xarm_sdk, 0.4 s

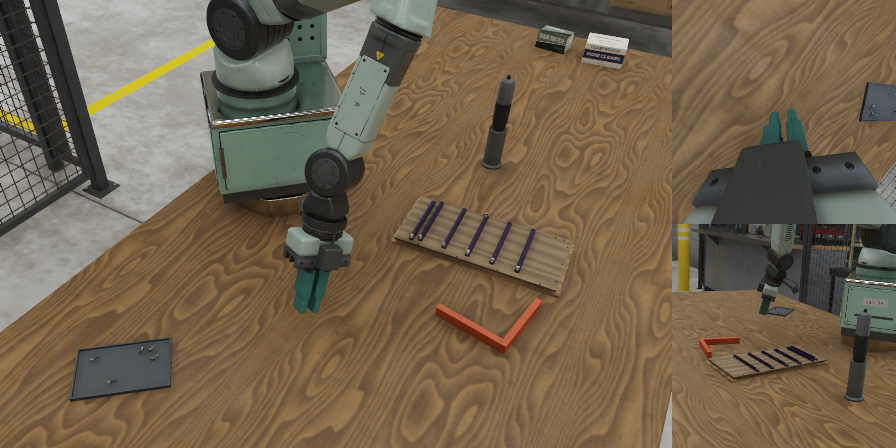R 400 -22 70, 30 -28 -91, 19 -92 34, 12. Camera 1068 -148 809, -74 19 -65, 24 97 1
arm.set_servo_cartesian([399.6, -21.7, 69.8, 159.7, -12.8, 16.0])
arm.set_gripper_position(110)

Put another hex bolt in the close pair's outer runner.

arm.set_servo_cartesian([405.1, -102.1, 68.7, 165.0, -18.8, -1.4])
